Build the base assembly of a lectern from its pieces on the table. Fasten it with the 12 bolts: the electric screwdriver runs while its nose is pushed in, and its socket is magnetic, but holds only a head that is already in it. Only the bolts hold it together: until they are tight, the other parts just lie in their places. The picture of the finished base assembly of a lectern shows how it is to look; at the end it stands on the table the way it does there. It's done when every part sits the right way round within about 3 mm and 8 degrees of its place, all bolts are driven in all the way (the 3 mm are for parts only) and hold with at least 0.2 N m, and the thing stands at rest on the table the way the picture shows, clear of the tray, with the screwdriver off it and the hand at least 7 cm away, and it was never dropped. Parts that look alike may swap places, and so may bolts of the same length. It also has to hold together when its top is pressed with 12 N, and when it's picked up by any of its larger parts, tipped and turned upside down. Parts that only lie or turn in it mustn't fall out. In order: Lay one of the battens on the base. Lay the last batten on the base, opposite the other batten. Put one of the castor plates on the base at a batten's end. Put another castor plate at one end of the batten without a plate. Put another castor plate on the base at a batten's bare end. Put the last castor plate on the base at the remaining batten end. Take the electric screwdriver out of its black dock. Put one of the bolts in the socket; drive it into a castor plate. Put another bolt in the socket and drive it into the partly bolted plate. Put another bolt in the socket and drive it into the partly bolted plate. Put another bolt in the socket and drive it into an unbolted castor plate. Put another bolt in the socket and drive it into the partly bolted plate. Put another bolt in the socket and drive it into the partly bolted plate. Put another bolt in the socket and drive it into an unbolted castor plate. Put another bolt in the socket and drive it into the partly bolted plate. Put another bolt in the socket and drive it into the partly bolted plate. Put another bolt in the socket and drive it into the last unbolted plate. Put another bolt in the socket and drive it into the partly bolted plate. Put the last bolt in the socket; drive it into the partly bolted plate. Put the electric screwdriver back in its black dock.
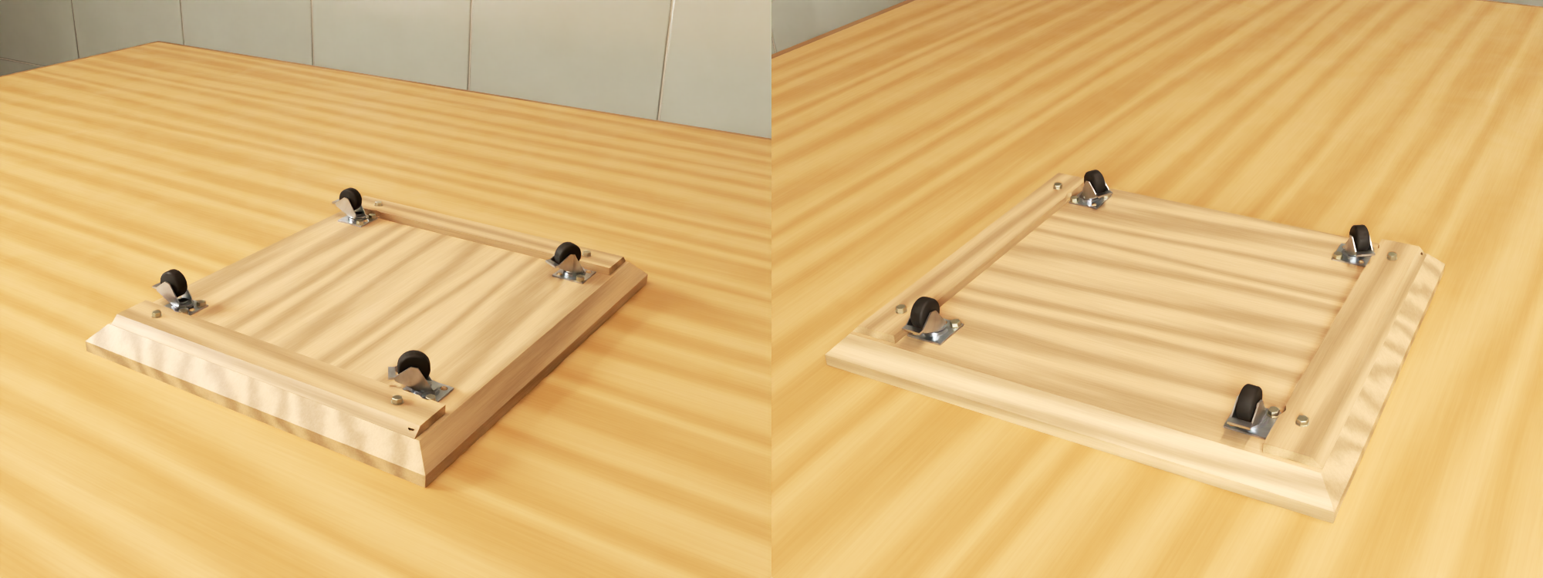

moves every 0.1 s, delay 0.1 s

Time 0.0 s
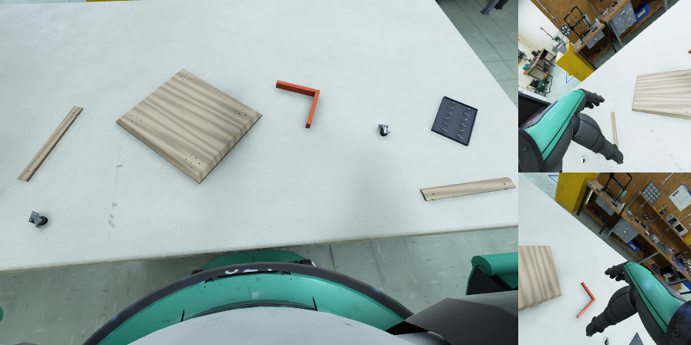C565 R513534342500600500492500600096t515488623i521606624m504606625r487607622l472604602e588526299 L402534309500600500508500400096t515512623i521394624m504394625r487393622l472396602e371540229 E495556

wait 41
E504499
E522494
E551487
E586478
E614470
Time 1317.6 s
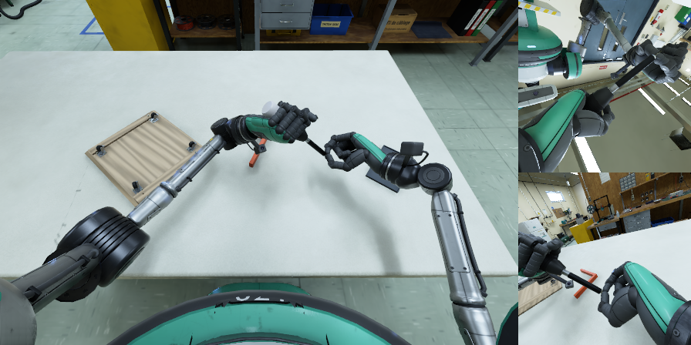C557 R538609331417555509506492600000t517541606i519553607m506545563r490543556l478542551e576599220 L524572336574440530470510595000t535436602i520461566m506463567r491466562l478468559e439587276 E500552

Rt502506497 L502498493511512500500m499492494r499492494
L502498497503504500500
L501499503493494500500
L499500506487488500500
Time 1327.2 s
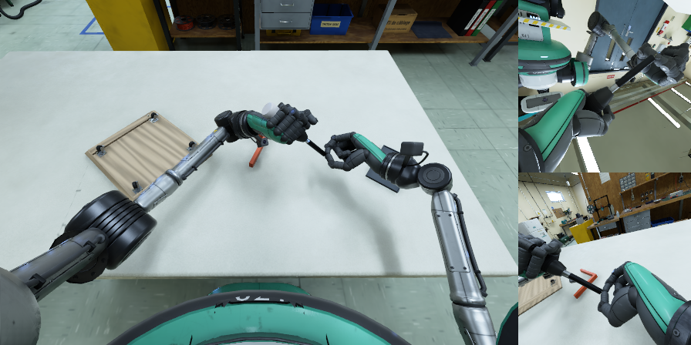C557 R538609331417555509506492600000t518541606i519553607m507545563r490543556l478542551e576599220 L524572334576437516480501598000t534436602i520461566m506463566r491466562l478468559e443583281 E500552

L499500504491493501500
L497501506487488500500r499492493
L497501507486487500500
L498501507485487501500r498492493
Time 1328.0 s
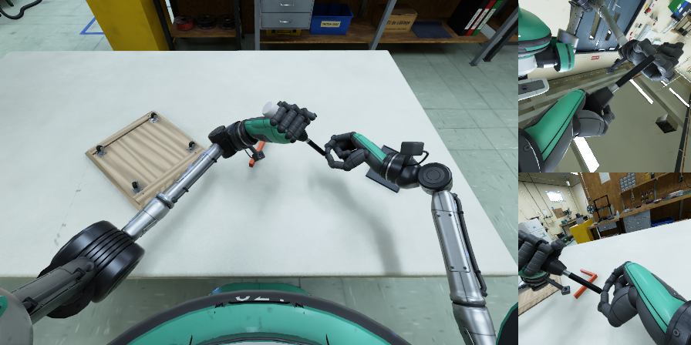C557 R538609331417555509506492600000t518541606i519553607m507545563r490543556l478542551e576599220 L523574340566448555453528583000t534436602i520461566m505463567r490467562l478468559e434595264 E500552

L495503505485486500500l501492489
L495504505486487500500
L495505505486487500500
L495505504486486500500
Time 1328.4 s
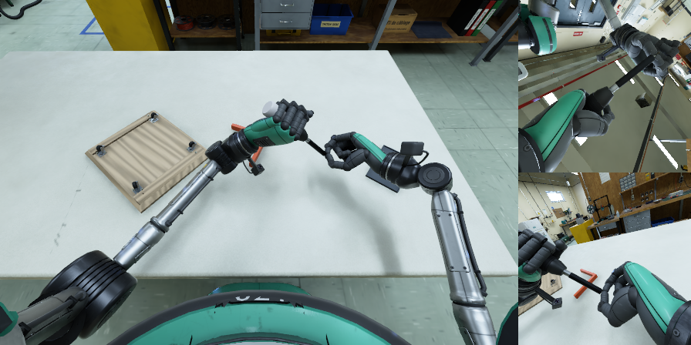C557 R538609331417555509506492600000t518541606i519553607m507545563r490543556l478542551e576599220 L521577344553462575438543566000t534436602i520461566m505463566r490467562l478468559e432599253 E500552

L495505504486486500500r500491494
L495504503486486500500
L495504502486487500500
L495505501487487500500
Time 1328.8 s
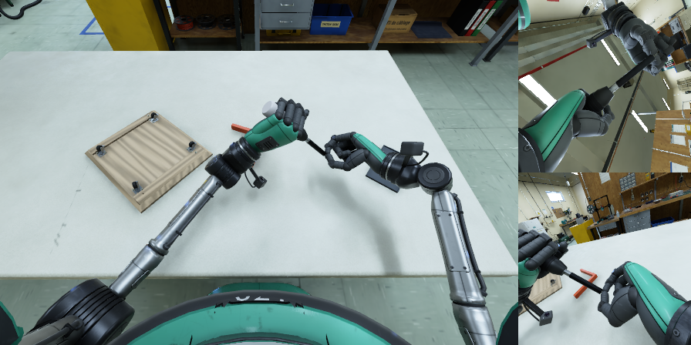C557 R538609331417555509506492600000t518541606i519553607m507545563r490543556l478542551e576599220 L518580346537479591427554542000t534436602i520461566m505463566r491467562l478468559e434602243 E500552

L495505501488487500500l500492490
L497503500492492500500
L499500499497497501500
hold
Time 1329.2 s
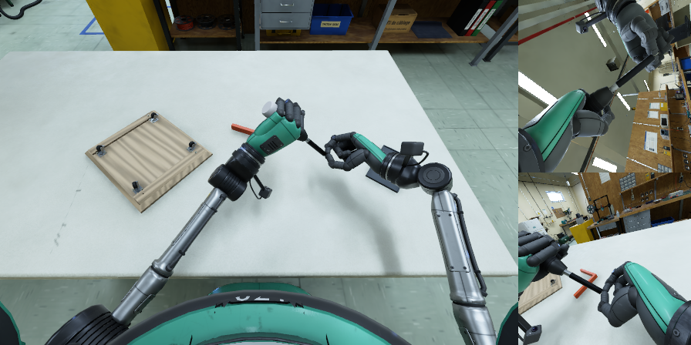C557 R538609331417555509506492600000t518541606i519553607m507545563r490543556l478542551e576599220 L516582347524492597423559523000t534436602i520461566m505463566r491467562l478468559e436603238 E500552

L500500500r498492494
hold
Li501492491
Rt501505497i501496498
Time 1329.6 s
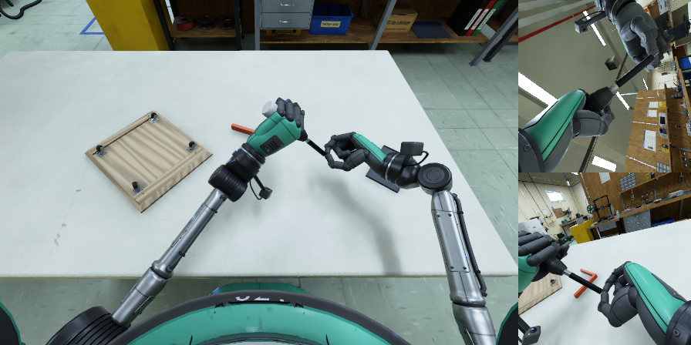C557 R538609331417555509506492600000t518541606i519553607m507545563r490543556l478542551e576599220 L516582347523493597422559523000t534436602i520461566m505463566r490467562l478468559e437603237 E500552

Lm500492495
Rt501504498i501497499
Ri500497499m500500501r500499501l500500501
Rt500503498m500500502l500499501 Lr499491494
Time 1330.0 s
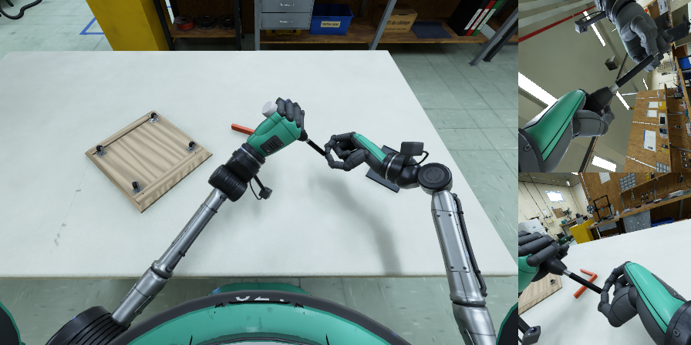C557 R538609331417555509506492600000t518541606i519553608m507545563r490543556l478542551e576599220 L516582347523493597422559523000t534436602i520461566m506463567r490467562l478468559e436603237 E500552

Ri500498499r500499502l501499502
Rm500499502
Rm500499502r500499502
Rl500500501
Rm500500502 L499499500i500493490
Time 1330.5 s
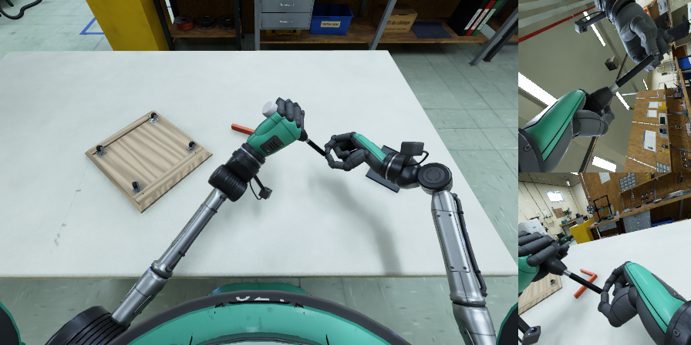C557 R538609331417555509506492600000t518541606i519553608m507544566r490542559l479541553e576599220 L516582347523493597422558523000t534436602i520461566m506463567r490466562l478468559e436603237 E500552

L498498499
Rr500500501l500499501 L497497499
L496495500500500500500r500492494
L496493499504504500500
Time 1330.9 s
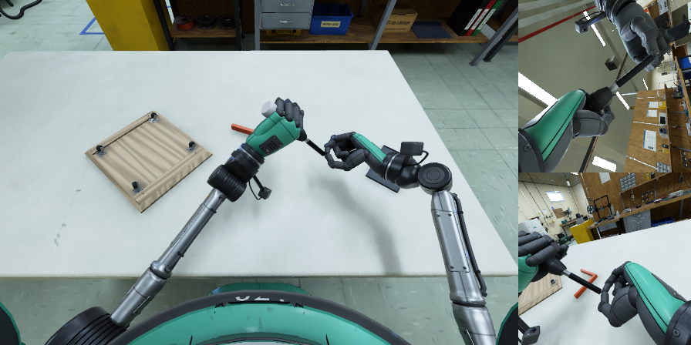C557 R538609331417555509506492600000t518541606i519554608m507544567r490541560l478540554e576599220 L515581346523492597422558523000t534436602i520461566m506463567r490466562l478468559e436603237 E500552

L498491499508508500500m500492494
L498490499509510500500l499492490
Rt500501500 L498490499508510500500
L499493499505506500500
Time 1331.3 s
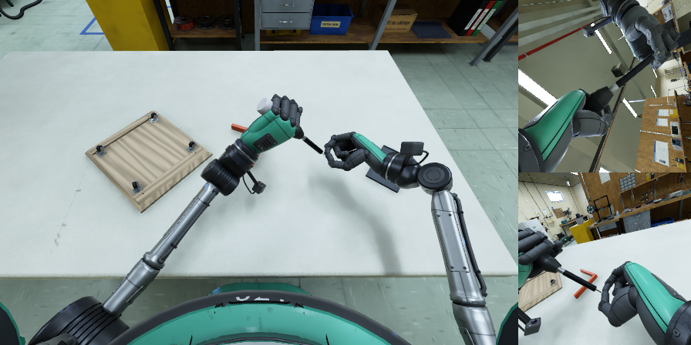C557 R538609331417555509506492600000t518542605i519553608m507544567r490541560l478540555e576599220 L514577346534481592426555538000t534436602i520461566m506463566r491466562l478468559e430601243 E500552

L500501500498498500500r499492494
Ll500492490
L501501500498498500500
L500499500
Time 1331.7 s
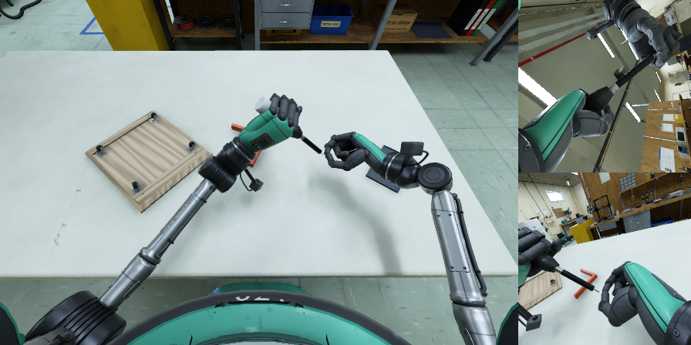C557 R538609331417555509506492600000t518542605i519553608m507544567r490541560l478540555e576599220 L514577346534481592426555538000t534436602i520461566m506463566r491466562l478468559e431602243 E500552

Lr498492493
hold
hold
hold
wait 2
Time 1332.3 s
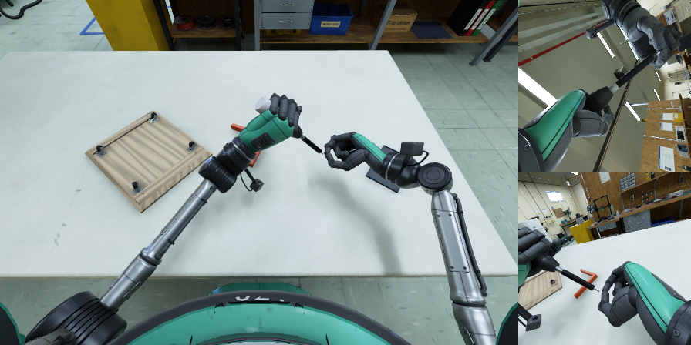C557 R538609331417555509506492600000t518542605i519553608m507544567r490541560l478540555e576599220 L514577346533481592426555538000t534436602i520461566m506463566r490467562l478468559e431602242 E500552

hold
Lm499492495l501492490
Lr499491494
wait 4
Lm500492494
hold
hold
hold
Ll500492490
R500500500 L498497500
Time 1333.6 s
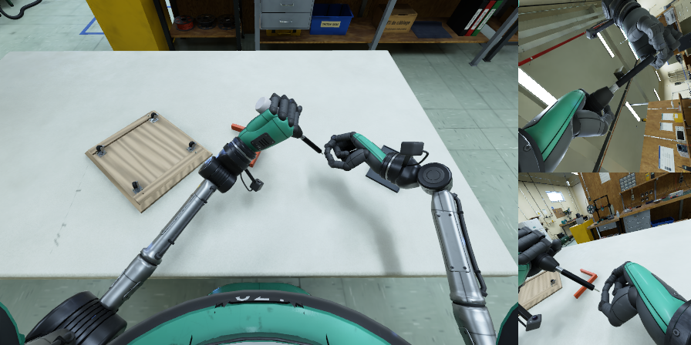C557 R538609331417555509506492600000t518542605i519553608m507544567r490541560l478540555e576599220 L514577346533481592426555538000t534436602i520461566m505463566r490467562l478468559e431602242 E500552

R501501500 L496495500r500492494
R502502500 L492492499
R504503499 L488489499
R506502500501499498500 L478491498498498503500
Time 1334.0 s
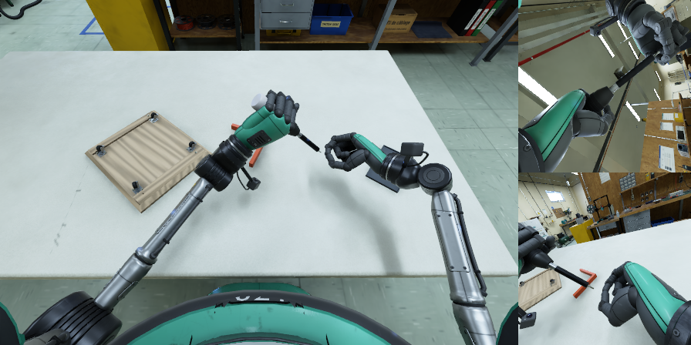C557 R539610331417555509506492600000t518542605i519553608m507544567r490541560l478540555e576599220 L511574346533482592426555538000t534436602i520461566m505463566r491466562l478468559e428601242 E500552

R507500500501497496500 L466494497497495506500
R508496501502495493500t500499500i500499499m500500502r500500501l501500501 L457499495497493509500
R508494502503493491500t500498501i500501500r500499503l500500502 L452504493497491511500r499492494
R509492503503492489500t500496501i500504500m500501504r500499505 L450507492496490512500
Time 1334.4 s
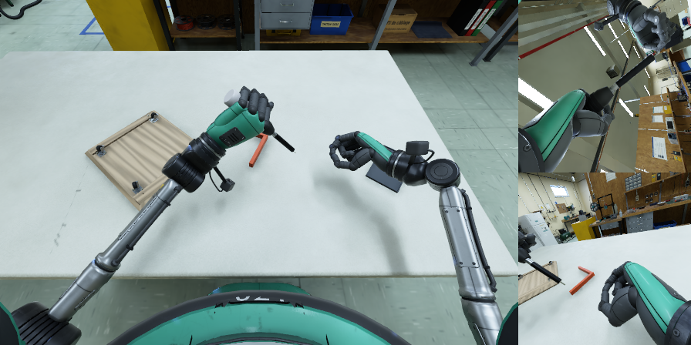C557 R543609332422563505498489599000t518541605i519553608m507544569r490541562l479540555e581598222 L493574344526489596416546528000t534436602i520461566m505463566r491466562l478468559e412597236 E500552

R509491503503492489500t500497501i500503500l500500502 L451507492496490512500
R509490503503492489500t500496500i499503500m500500502l500500502 L451506493496490511500
R509491503503492489500t500498500m499499503r500500501 L450505494496490511500r498492494
R509491503503492489500t500497500i499502500m499500502l500499502 L449505494496490512500
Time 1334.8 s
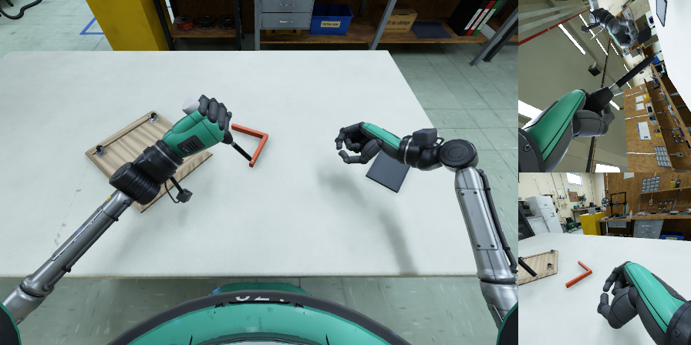C557 R547606333434575500484486598000t518537606i518557608m507544572r490540566l478540558e588595228 L471578341513498599406532513000t534436602i520461566m505463566r491467562l478468559e396587226 E500552

R508491503503492490500i500502500m500500502 L449506494495490512500
R508491503504492490500m500500501 L449506494495490512500
R509491503504492489500t500498500i500502500 L449506495496490512500
R509491503503492489500 L449507494496489512500
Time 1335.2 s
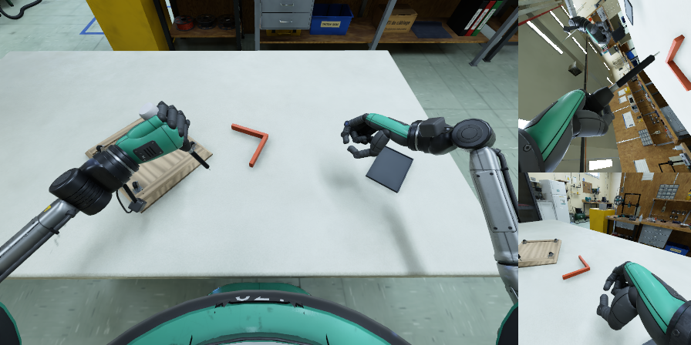C557 R551602334447584496470485594001t517535606i519559608m506544574r490540566l478539559e594591234 L449580338500506600401515499000t534436602i520461566m505463566r490467562l478468559e385573217 E500552

R509491503503492490500 L449507493496489512500
R508491503503491490500 L449507492496489512500
R508492503503492489500 L449508492496489511500
R509492503503492489500 L451509493496490511500
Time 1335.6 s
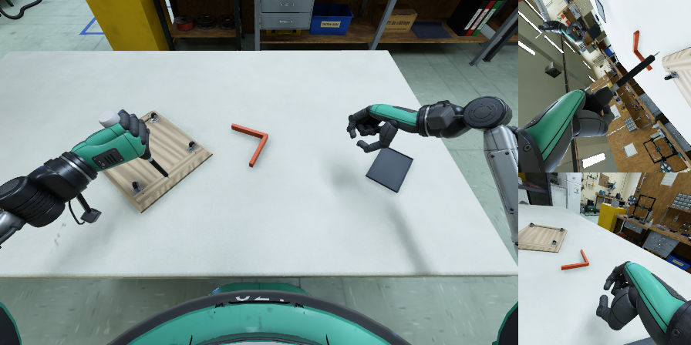C557 R555599336461592495456487589003t517534606i518560608m506544574r490540566l478539559e599586240 L427584335484509598401497484000t534436602i520461566m505463566r490467562l478468559e380562207 E500552

R509492502503492489500 L455510494496491510500r500492493
R509492502503492489500 L469513496497493507500
R508492502503492490500 L485517499
R509492502504492490500 L495517500499498501500
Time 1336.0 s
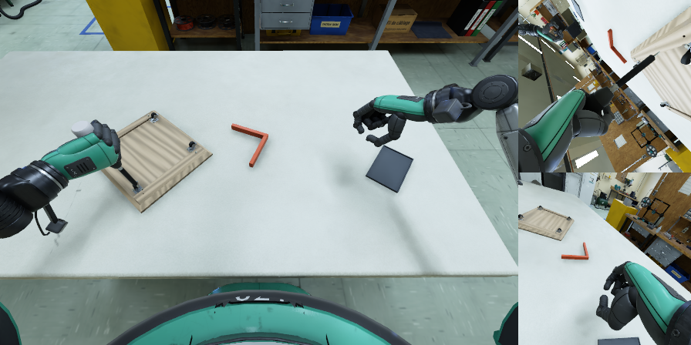C557 R560596337477597495444491582003t517534606i518560608m506544574r490540566l478539559e603582244 L414590333475510596404486476000t534436602i520461566m505463566r491467562l478468559e380558203 E500552

R509492502504492489500 L499514500
R508492502503492489500 L501511500
R508492502503492490500 L501508500r499492494
R507494501503493491500 L500505500
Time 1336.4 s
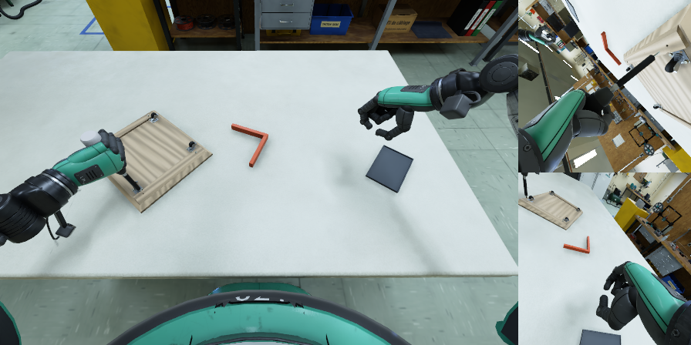C557 R564593338494600498433497574003t517534606i518560608m506544574r490540566l478539559e606577248 L414595333474510596404486475000t534436602i520461566m505463566r491467562l478468559e383563203 E500552

R505495501502495493500 L500504499m500492495l499493490
L500502499
R501498500
R501500499500500500500
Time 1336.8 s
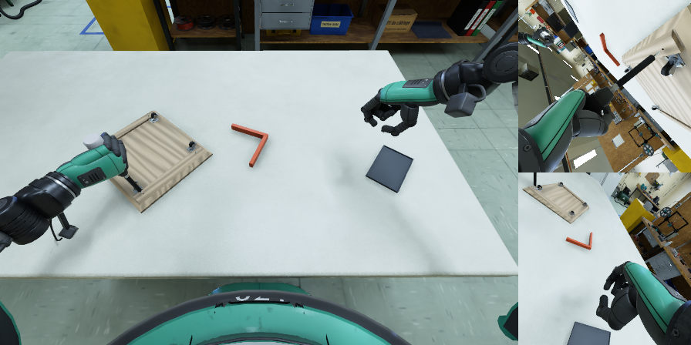C557 R566592338500600500430500571003t517534606i518560608m506544574r490540566l478539559e607576249 L414596333474511596404486475000t534436602i520461566m506463566r491467562l477468559e383563203 E500552

Lr498491494l500492490
R500500500
hold
Ll500492490
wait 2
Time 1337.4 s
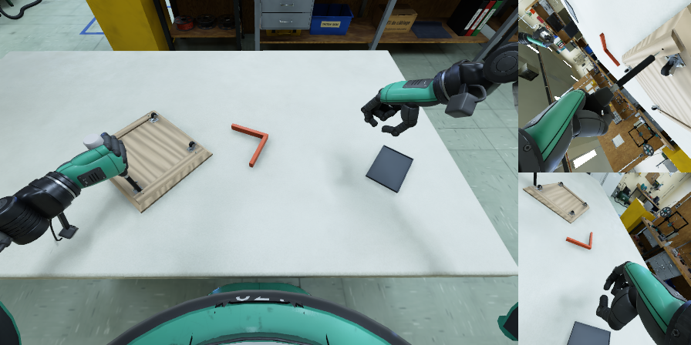C557 R566592338500600500430500571003t517534606i518560608m506544574r490540566l478539559e607576249 L414596333474511596404486475000t534436602i520461566m506463566r490466562l478468559e383563203 E500552

hold
hold
hold
Lr499492494l501492490
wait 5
L501500499
L501501499
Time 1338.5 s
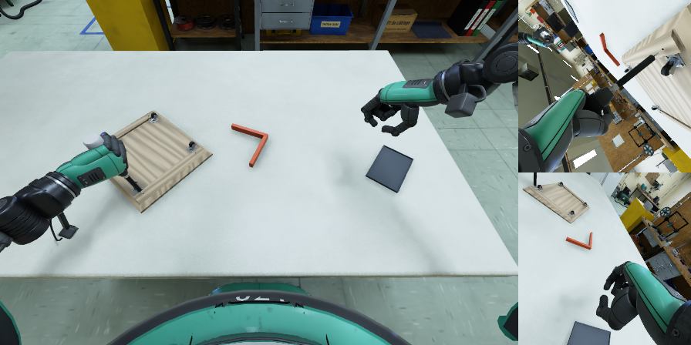C557 R566592338500600500430500571003t517534606i518560608m506544574r490540566l478539559e607576249 L414596333474511596404486475000t534436602i520461566m506463566r490466562l478468559e383563203 E500552

hold
L500500500r500492494
L500501500
Ll500492490
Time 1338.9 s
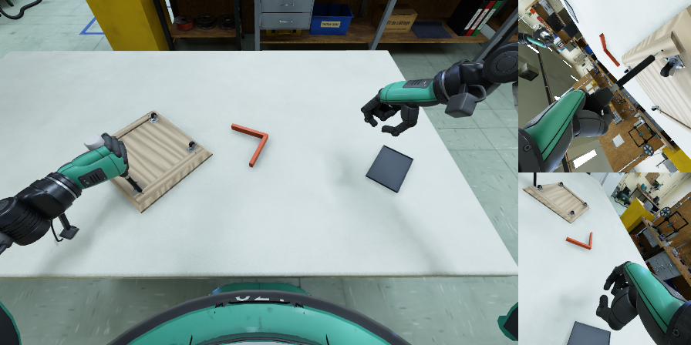C557 R566592338500600500430500571003t517534606i518560608m506544574r490540566l478539559e607576249 L414597333474511596404486475000t534436602i520461566m506463566r491466562l478468559e383564203 E500552

hold
L501500500
L501501500
L500501501
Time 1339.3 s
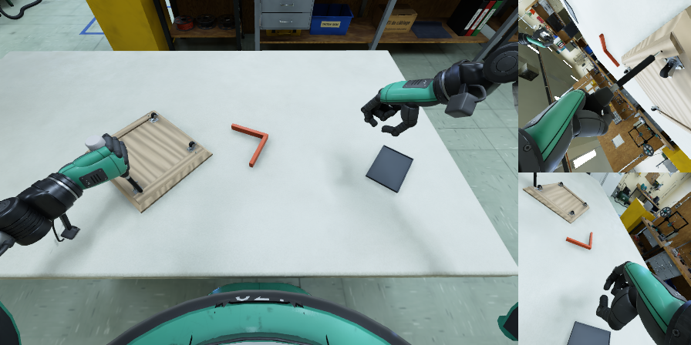C557 R566592338500600500430500571003t517534606i518560608m506544574r490540566l478539559e607576249 L414597333474511596404486475000t534436602i520461566m506463566r491466562l478468559e384564203 E500552

Lr499492494
L499500500
L498501499
L499501498
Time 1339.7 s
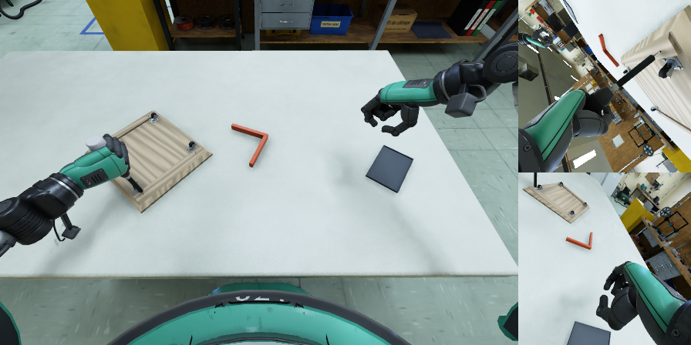C557 R566592338500600500430500571003t517534606i518560608m506544574r490540566l478539559e607576249 L413598333474511596404486475000t534436602i520461566m506463566r491466562l478468559e384565203 E500552

L500500498r498492494
L501500498
L502500499
L502501500i501492491
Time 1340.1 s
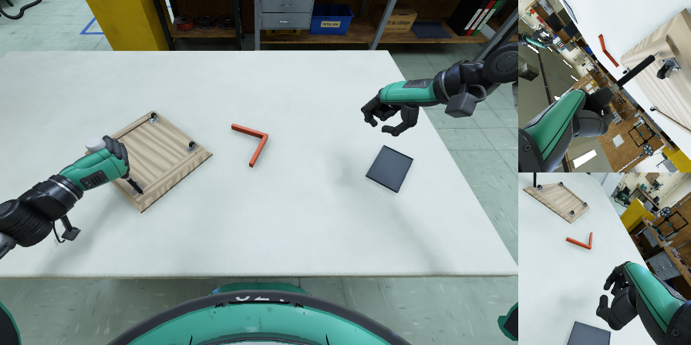C557 R566592338500600500430500571003t517534606i518560608m506544574r490540566l478539559e607576249 L414598333474510596404486475000t534436602i520461566m506463566r490467562l478468559e384565202 E500552

L501501501
L500500502
L500500501
L499500499
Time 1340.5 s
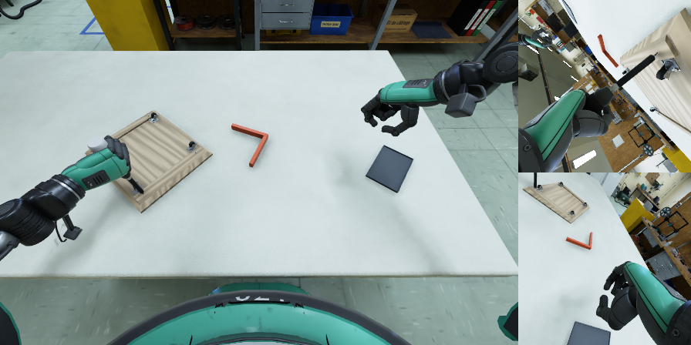C557 R566592338500600500430500571003t517534606i518560608m506544574r490540566l478539559e607576249 L414599334474511596404486475000t534436602i520461566m506463566r490467562l478468559e384565203 E500552

Ll499493490
L500500499
L501501499r500491494
hold
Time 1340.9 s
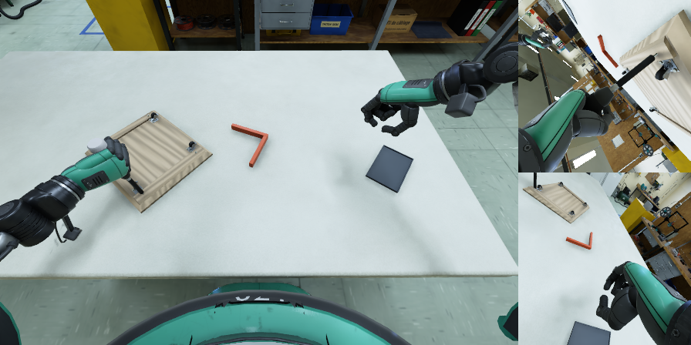C557 R566592338500600500430500571003t517534606i518560608m506544574r490540566l478539559e607576249 L414599333474510596404486475000t534436602i520461566m506463567r491466562l477468559e385566203 E500552

L500501500
Ll500492490
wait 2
Lr498492494l500492490
Li500493490
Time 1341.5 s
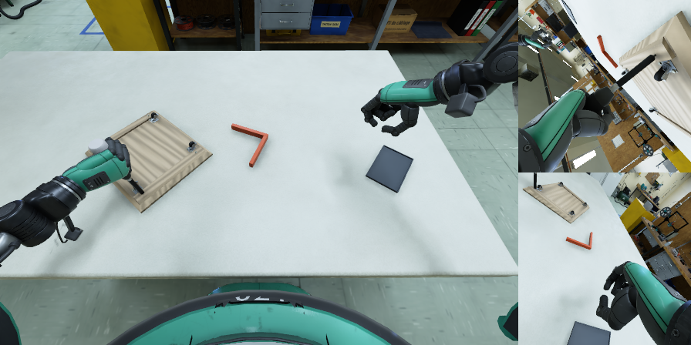C557 R566592338500600500430500571003t517534606i518560608m506544574r490540566l478539559e607576249 L414600333474511596404486475000t534436602i520461566m506463567r490466562l478468559e385566203 E500552

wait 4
L500500499
L500502500
L501504500l501492489
L500505499
hold
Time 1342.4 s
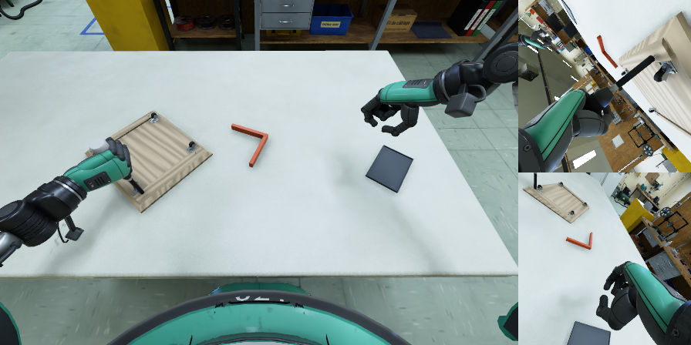C557 R566592338500600500430500571003t517534606i518560608m506544574r490540566l478539559e607576249 L414600334474511596404486475000t534436602i520461566m505463566r490466562l478468559e385566203 E500552

hold
L500503499
Lr500492494
L500503499l500492490
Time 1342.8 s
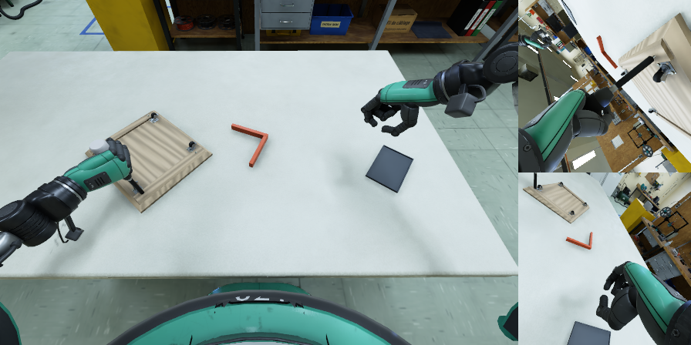C557 R566592338500600500430500571003t517534606i518560608m506544574r490540566l478539559e607576249 L414600334474511596404486475000t534436602i520461566m505463566r490466562l478468559e385566203 E500552

L500504499
hold
hold
Lm499492494
